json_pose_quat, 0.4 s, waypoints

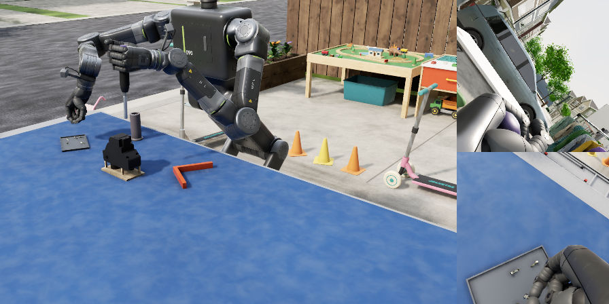R 485 -227 836, 17 39 -90, 16 -92 -37, 0, tips 18 40 106, 19 53 107, 7 44 69, -10 41 61, -22 40 56. L 546 73 1160, 55 -82 17, -81 -57 -10, 0, tips 36 -63 103, 20 -36 70, 6 -34 70, -9 -31 65, -22 -31 60. Base. Camera 1397 1328 1423, -69 -62 -38, -66 75 0
{"right": {"position": [0.485, -0.227, 0.836], "rotation": [0.195, -0.974, -0.062, -0.100], "gripper": 0.000, "thumb": [0.018, 0.040, 0.106], "index": [0.019, 0.053, 0.107], "middle": [0.007, 0.044, 0.069], "ring": [-0.010, 0.041, 0.061], "little": [-0.022, 0.040, 0.056]}, "left": {"position": [0.546, 0.073, 1.160], "rotation": [0.324, 0.555, -0.330, 0.692], "gripper": 0.000, "thumb": [0.036, -0.063, 0.103], "index": [0.020, -0.036, 0.070], "middle": [0.006, -0.034, 0.070], "ring": [-0.009, -0.031, 0.065], "little": [-0.022, -0.031, 0.060]}, "base": [0.000, 0.000, 0.000]}

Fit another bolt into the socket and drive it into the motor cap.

{"right": {"position": [0.485, -0.218, 0.846], "rotation": [0.269, -0.945, -0.126, -0.140], "thumb": [0.018, 0.041, 0.105], "index": [0.019, 0.052, 0.107], "little": [-0.021, 0.040, 0.055]}, "left": {"position": [0.539, 0.055, 1.170], "rotation": [0.346, 0.539, -0.329, 0.694], "thumb": [0.035, -0.066, 0.102], "index": [0.021, -0.045, 0.055], "middle": [0.005, -0.044, 0.061], "ring": [-0.010, -0.041, 0.054], "little": [-0.022, -0.040, 0.048]}, "base": [0.000, 0.001, 0.000]}
